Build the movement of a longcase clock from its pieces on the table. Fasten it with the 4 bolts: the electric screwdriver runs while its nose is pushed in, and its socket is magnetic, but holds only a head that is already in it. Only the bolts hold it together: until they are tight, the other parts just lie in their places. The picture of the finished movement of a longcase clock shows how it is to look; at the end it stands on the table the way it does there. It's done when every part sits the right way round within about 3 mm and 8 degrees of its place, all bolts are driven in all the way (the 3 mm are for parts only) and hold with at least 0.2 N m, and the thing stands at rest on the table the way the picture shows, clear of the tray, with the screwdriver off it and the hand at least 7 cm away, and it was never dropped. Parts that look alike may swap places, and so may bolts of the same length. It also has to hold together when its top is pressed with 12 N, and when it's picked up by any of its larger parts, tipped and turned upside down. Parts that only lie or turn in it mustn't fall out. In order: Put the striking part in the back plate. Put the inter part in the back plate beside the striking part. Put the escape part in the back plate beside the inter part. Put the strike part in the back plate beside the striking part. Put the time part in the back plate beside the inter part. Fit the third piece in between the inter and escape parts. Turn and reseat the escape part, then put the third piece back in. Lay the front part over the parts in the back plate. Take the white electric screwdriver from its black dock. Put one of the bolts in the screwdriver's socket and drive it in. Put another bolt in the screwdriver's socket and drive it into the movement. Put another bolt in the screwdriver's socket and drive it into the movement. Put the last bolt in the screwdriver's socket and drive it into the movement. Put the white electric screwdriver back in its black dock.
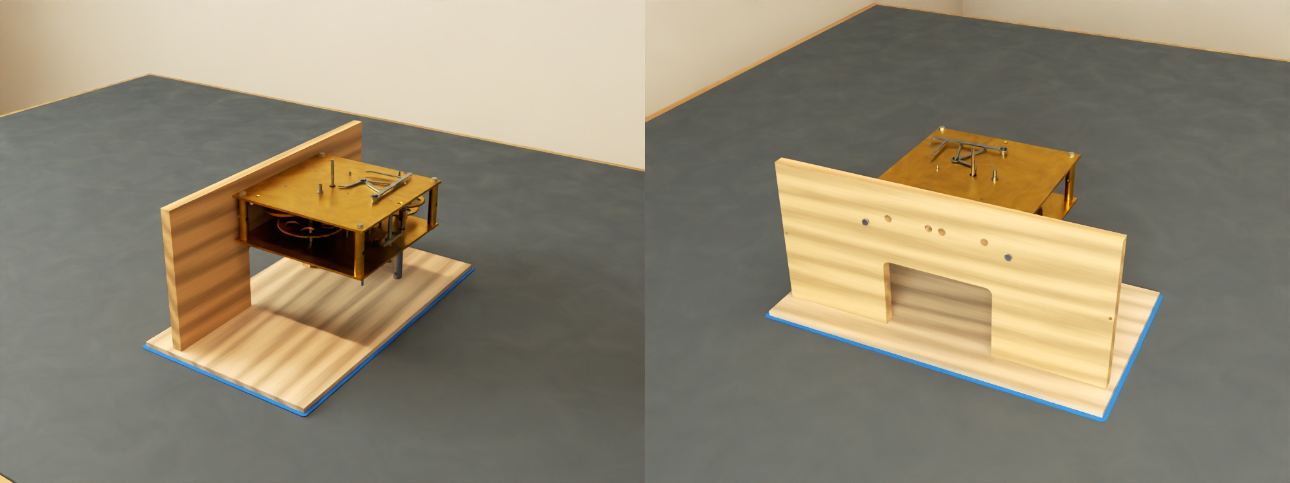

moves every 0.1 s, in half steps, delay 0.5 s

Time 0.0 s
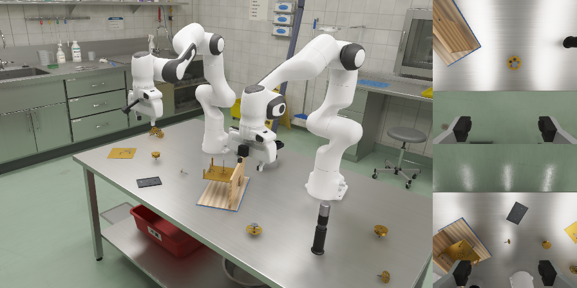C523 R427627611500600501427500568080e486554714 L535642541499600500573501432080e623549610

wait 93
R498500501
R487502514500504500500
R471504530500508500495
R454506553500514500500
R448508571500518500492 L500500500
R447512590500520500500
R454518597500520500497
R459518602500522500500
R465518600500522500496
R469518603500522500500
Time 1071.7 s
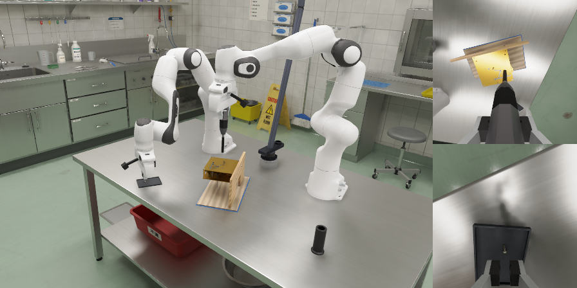C523 R418705631496600501458498591011e459572702 L511617606499600501453500412033e630548622

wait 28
R496506498502494499500
R493512495501488497503
R490522494500484496500
R489524493500482496500
R491524496500482496495
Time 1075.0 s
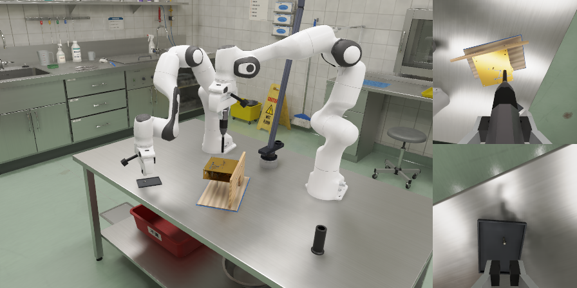C523 R418701631496600501458498591011e461570704 L511617606499600501453500412033e630548622

R493516495499486498500
hold
hold
R498498501
hold
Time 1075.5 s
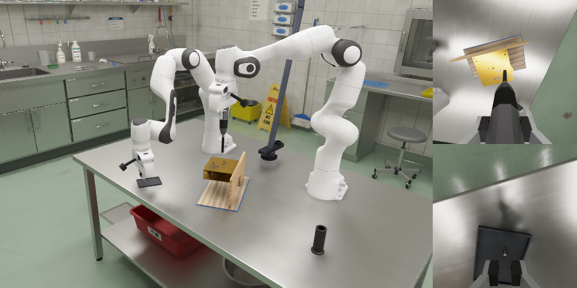C523 R416705630499600501447499585014e457574703 L511617606499600501453500412033e630548622

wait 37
R500504500
R500514500500500504500
R502522499501500506500
R502522499501500506500
R500516500
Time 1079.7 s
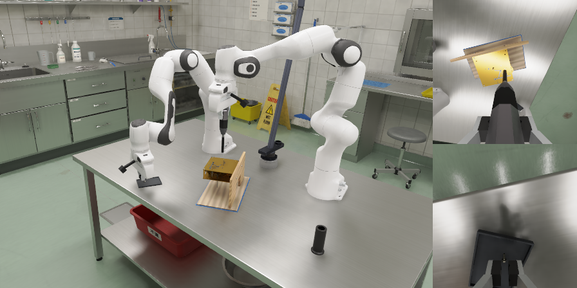C523 R415707630500600501443499582008e455575703 L511617606499600501453500412033e630548622

R500510500
R500502500
hold
hold
hold
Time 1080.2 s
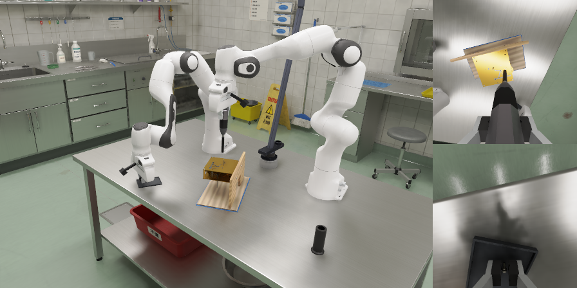C523 R415711630496600502443497582008e455577700 L511617606499600501453500412033e630548622

R500502500
hold
R500502500
R500502500
hold
R500504500
hold
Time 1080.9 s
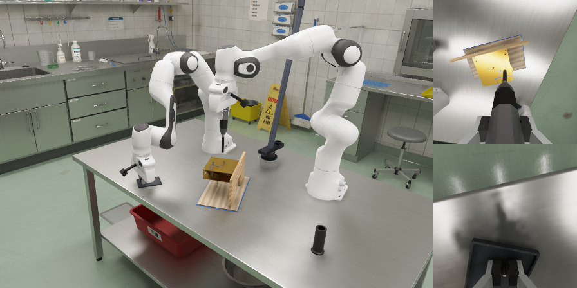C523 R415712630496600501443497582008e455578699 L511617606499600501453500412033e630548622

hold
R500504500
hold
hold
hold
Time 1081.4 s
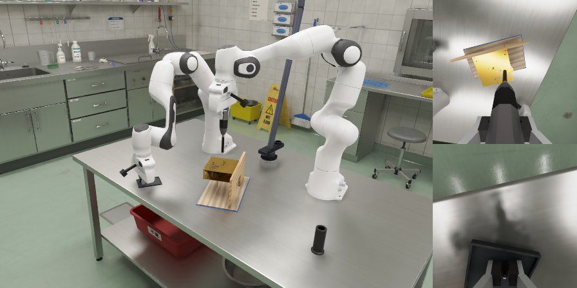C523 R415712630496600501443497582008e455578699 L511617606499600501453500412033e630548622

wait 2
Re512498489
R500502500500500500503
R500502500500500500503
R501500502500500500503
R503500501500500500503
R503500501500500500497
hold
R503500501
hold
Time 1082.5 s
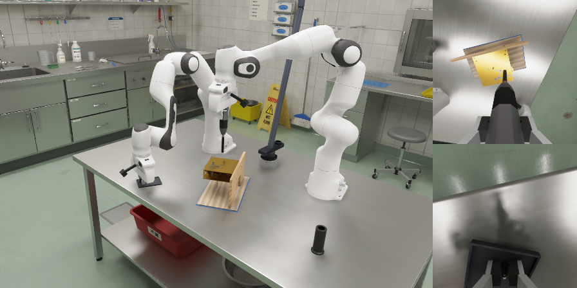C523 R415712630496600501443497582009e456578698 L511617606499600501453500412033e630548622

R503500501500500500495
R501500502
hold
R500502500
hold
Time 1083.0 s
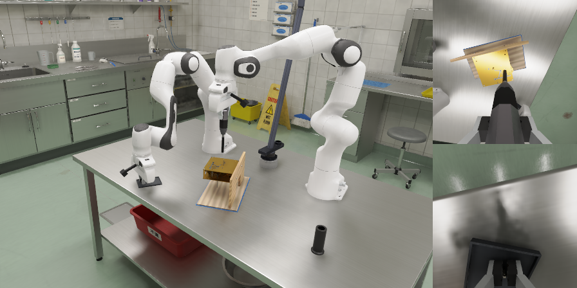C523 R416712630496600501443497582005e456578698 L511617606499600501453500412033e630548622

hold
hold
hold
R500500500
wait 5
Re523496480
R500496500
R502486499
R498478501501500502500
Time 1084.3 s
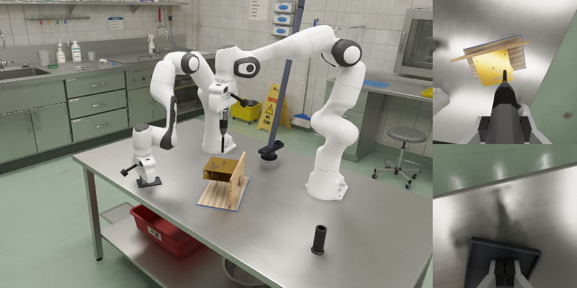C523 R416712630496600501443497582002e456578698 L511617606499600501453500412033e630548622

R502474499 L500498500
R500478500
R498488501
hold
R500500500
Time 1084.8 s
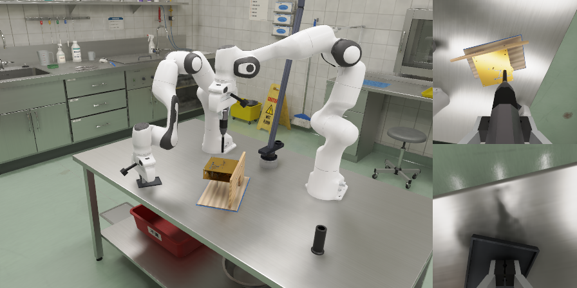C523 R416710630496600501443497582002e460576696 L511617606499600501453500412033e630548622

hold
hold
hold
hold
hold
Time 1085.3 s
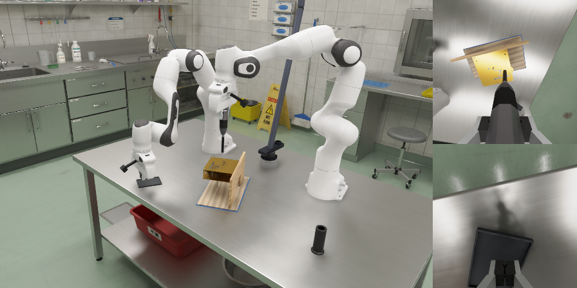C523 R416707630496600501443497582002e461574698 L511617606499600501453500412033e630548622

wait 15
R499498498 L498498504
R501492493499504494500 L486494515
R502484487497508486500 L468490532
R501472481496512477500 L448486550
R503464473496514468500 L432486562
R511452466495520459500 L424490568
R524444466496522452500 L422496569
R536436470496524447500 L424504568
R545438479497524446500 L429512565
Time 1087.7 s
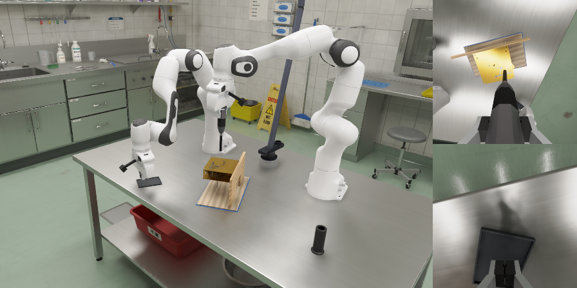C523 R416705629501600500445500584002e460574699 L508616609499600501453500412033e627549621

R551442489501522444500 L444512552
R559448499502520443500 L461508536
R565454509504520442500 L480504518
R570458518506518441500
R571464524509516442500
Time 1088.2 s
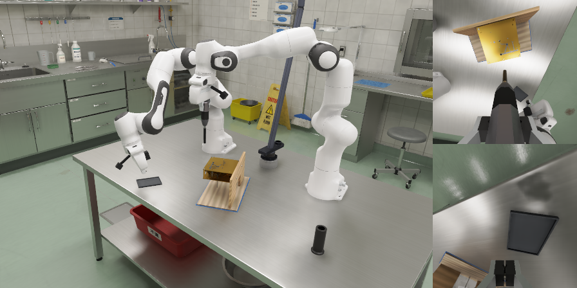C523 R421692621536593493465520592002e455574705 L489615627500600500453500412033e608552618

R569468528509514442500e477508524
R568474535510512441500
R565478541513510442500
R561482543513506442500
R559484543512504445500
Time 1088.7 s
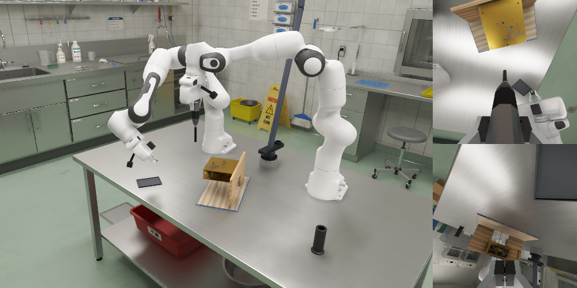C523 R437679621573566484496527596002e452573711 L480617635499600501453500412033e599556618

R559484540511504450500
R560484533510502457500
R562484520507500471500
R562484508504500482500
R559482499502500492500
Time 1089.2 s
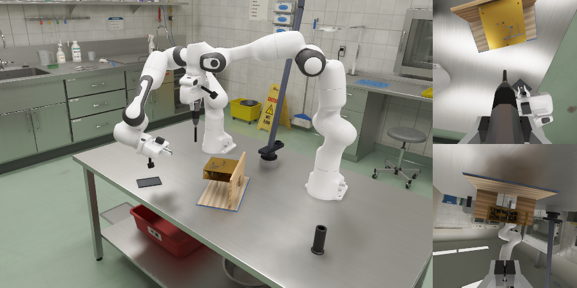C523 R453672630595525480518513598002e447575716 L480617635499600501453500412033e599556618

R552484491
R547484490
R538488490
R522494494
hold
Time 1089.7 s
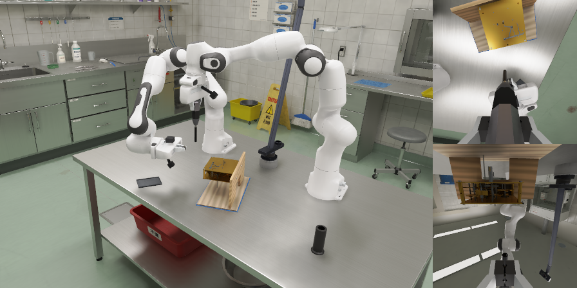C523 R469668637597496478522500598002e445576718 L480617635499600501453500412033e599556618

hold
hold
hold
hold
hold
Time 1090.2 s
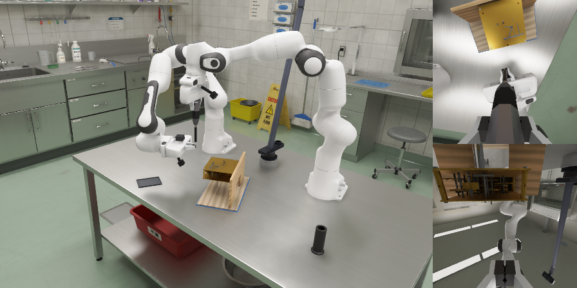C523 R480664635597495478522499598002e450572717 L480617635499600501453500412033e599556618

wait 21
R500496500
R501488497497500499500
R500486496
R501488497
R500492500
R502494499
R502494499
R504496500
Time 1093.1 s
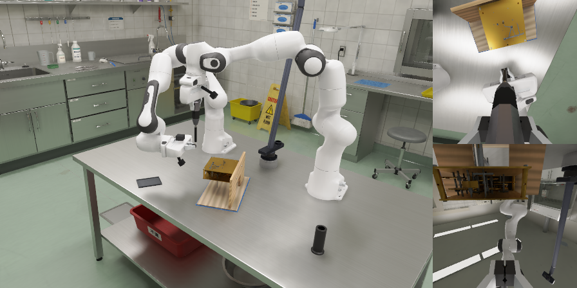C523 R480663635597494478522499598002e450572717 L480617635499600501453500412033e599556618

R504498500498500501500 L500498500
R503500498499500503500
R501498497502500508500
R500498500503500514500
R500498500504500519500
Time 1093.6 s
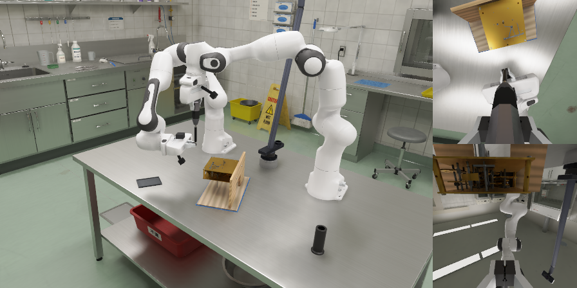C523 R480661634597494478522500598002e451571717 L480617635499600501453500412033e599556618

R500500500504500519500
R498498501504500519500
R497498502505500520500
R496498500505498520500
R496498500505500518500
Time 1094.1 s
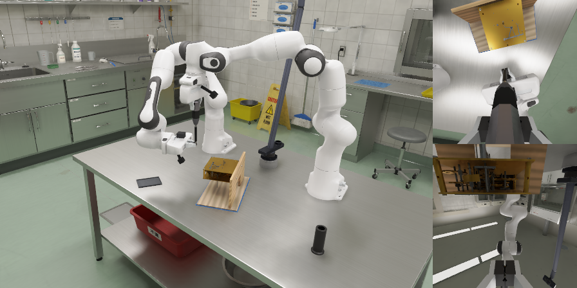C523 R481661634598500478522500598002e454568717 L480617635500600501453500412033e599556618

R497496502503500514500
R498494501
R500492500
R499492498
R500492500500500496500
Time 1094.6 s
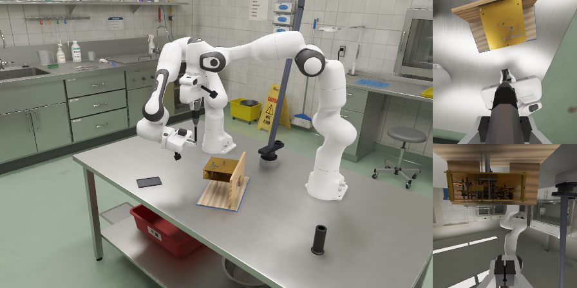C523 R480661634596518479522500598002e463562718 L480617635500600501453500412033e599556618

R500492500498500492500
R500492500497500486500
R500492500496500481500
R503494501494500478500e460524502
R504496500494500478500
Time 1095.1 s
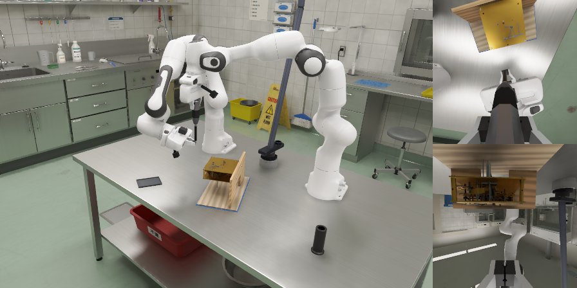C523 R480660634595525479522500598002e467559719 L480616635499600501453500412033e599556618

R504496500495500480500
R502496499497500483500
R502496499498500488500
hold
R500502500
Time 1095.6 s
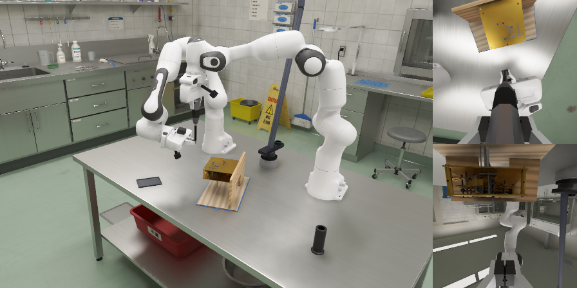C523 R480659634597512478522500598002e461563719 L480616635499600501453500412033e599556618

R498510501
R498510501
hold
hold
hold
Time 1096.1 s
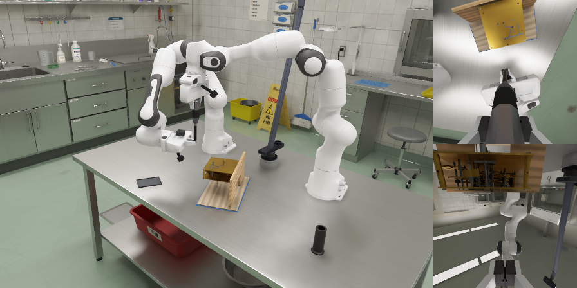C523 R481659634598499478522500598002e455567719 L480616635499600501453500412032e599556618

hold
R500502500500500500514
R500502500500500500509
hold
hold
hold
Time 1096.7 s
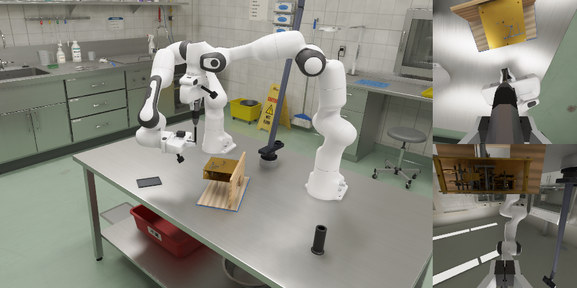C523 R480660634598499478522500598001e454568718 L480617635499600501453500412033e599556618

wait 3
R498502501
R490504503
R481506504
R469508506500500504500
R463510507502500508500
R461510508504500511500
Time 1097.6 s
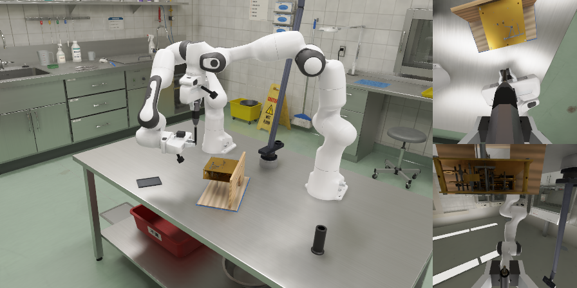C523 R480660634598499478522500598010e454568718 L480617635499600501453500412033e599556618

R467510507501500511500
R481506504501500506500
R494504501501500502500
hold
R500500500
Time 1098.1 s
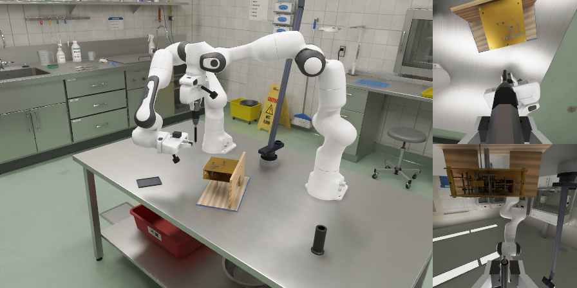C523 R474662636598502478522500598010e452569719 L480617635499600501453500412033e599556618

hold
hold
hold
hold
hold
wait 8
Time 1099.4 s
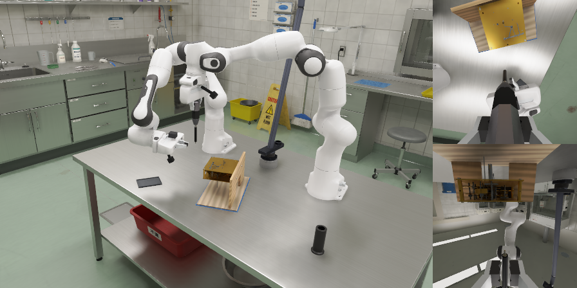C523 R470664637597507478522500598010e452569719 L480617635499600501453500412033e599556618

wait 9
R499500498499500503500 L502498496
R491498496498498508500 L514498485501500497500
R483496494494498515500 L531496469499500494500
R471496489490496526500 L549496449497500490500
R458494487486494536500 L563500437498498488500
R445494488482492545500 L570506428497498486500
R435496495481490552500 L572512427496500484500
R432496511481486556500 L571518426496500484500
R432496527481482559500 L572526427497500486500
R436498541482478558500 L566536438497500486500
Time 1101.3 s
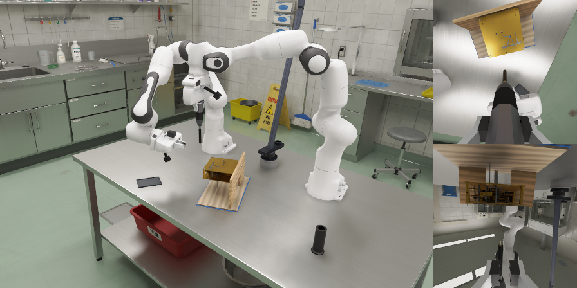C523 R466663635596517479520506598010e455567719 L486617629503600500453501412033e604554618

R441498550485476559500 L555544446497500486500
R448502562489474557500 L536546466497500490500
R454504570491472558500 L519542480497500495500
R464508575493470557500 L508538493
R472510576496468558500 L502534496
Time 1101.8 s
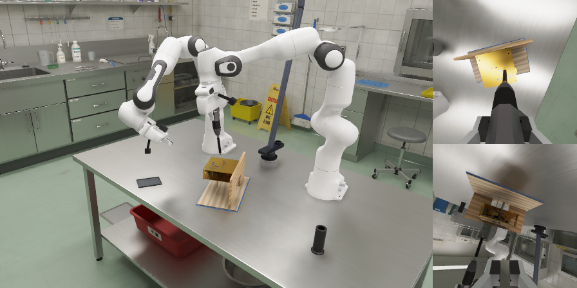C523 R450662636581556483500529596010e466560721 L504622610516599497454505412033e615551618

R482512577501468555500 L500518500
R491510574503468551500
R498508565504472544500
R503508554505476536500e581502509
R504508539504482528500
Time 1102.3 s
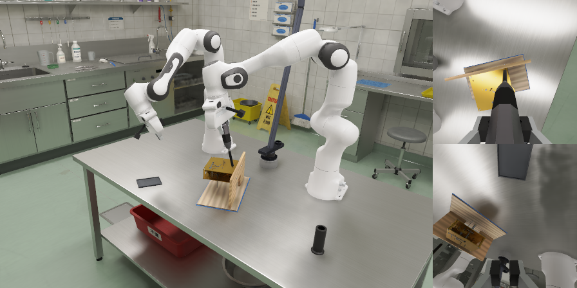C523 R437663652547588490461530587010e486551726 L513633601523597495454506411033e617550617

R503506526504488519500
R503504514
hold
hold
hold
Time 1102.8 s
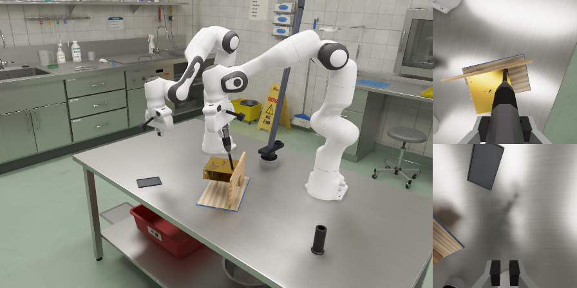C523 R435665670509600498431507572010e509549730 L513636601523597495454506411033e616550617

hold
hold
hold
hold
hold
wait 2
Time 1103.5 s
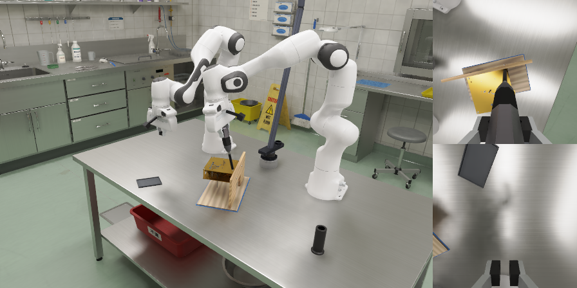C523 R435666673501600500427500568010e514550731 L513636601523597495454506411033e616550617

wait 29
L500502500
L500508500
L502512499
L501510497
L499506498501500502500
L498502501
L497502502
hold
L502500499502500503500
L512496498504500511500
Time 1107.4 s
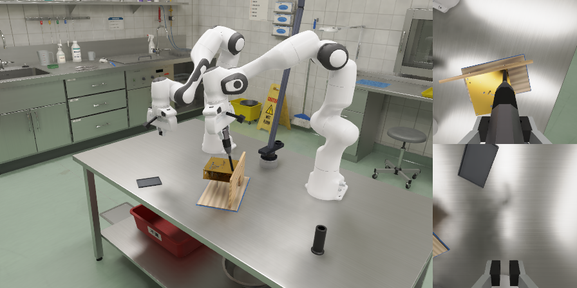C523 R435666673501600500427500568010e514550731 L513638601523597495454506411033e616550617

L520496495504500516500
L525494495504500519500
L525496495505500518500
L524496493505498518500
L524498493504498516500
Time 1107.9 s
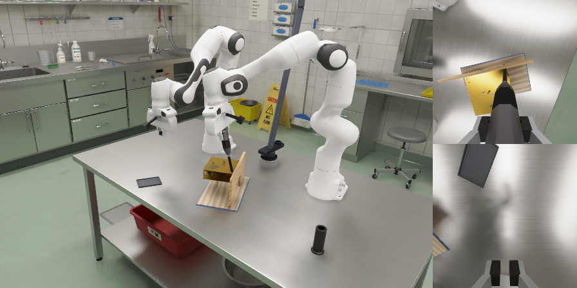C523 R435666673501600500427500568010e514550731 L513639601522598496454506411033e616550617

L524498493503500514500
L519498496501500511500
L510498497
L503500498500500500500
hold
